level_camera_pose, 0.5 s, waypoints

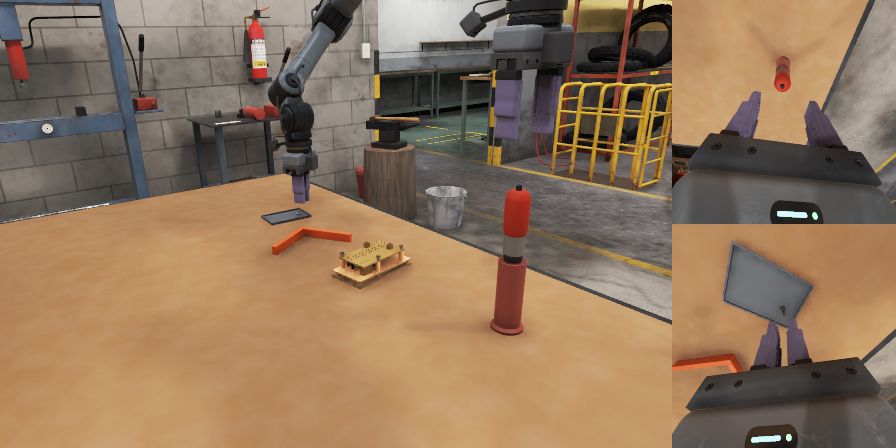R -105 345 1197, -1 100 -1, 42 1 91, 14. L 245 97 627, 0 100 0, 85 0 53, 62. Base. Camera 400, -1 33 94, 100 4 0
R474586549499600499542501591014 L561524407500600500585500553062 B500500500

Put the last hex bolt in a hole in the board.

R467595552500600500540500592014
